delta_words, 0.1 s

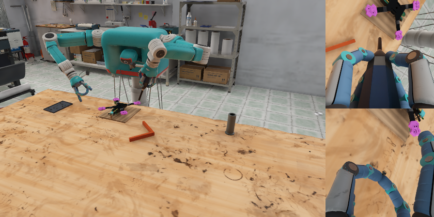R -478 551 1317, 57 74 -36, -53 0 -85, 0, tips 0 -5 110, 75 0 122, 0 5 111, -76 0 122. L -90 400 1110, -31 88 35, -78 -45 43, 28, tips 0 21 122, 21 0 122, 0 -21 122, -20 0 122. Base. Camera 635, 0 44 90, 100 0 0

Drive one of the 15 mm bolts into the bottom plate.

R right 0 open 1t500508494i500500500m500487489r500500500 L left 48 down 2 away 13 cw 5 tipleft 5 close 15t500474483i464501472m498536474r536502474 B500500500
